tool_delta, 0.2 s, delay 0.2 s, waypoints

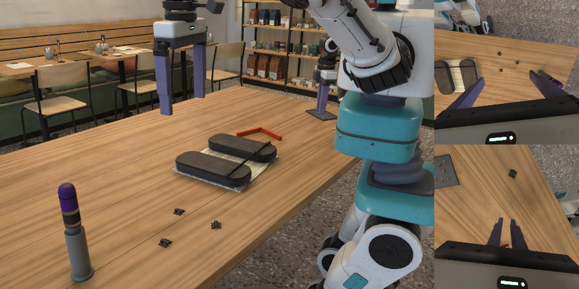R 414 448 1369, -1 100 0, 4 0 -100, 21. L -71 225 754, 0 100 0, -44 0 -90, 128. Base. Camera 565, 0 40 92, 100 0 0

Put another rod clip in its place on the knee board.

R620496545501501534500 L500500500500499501500 B500500500
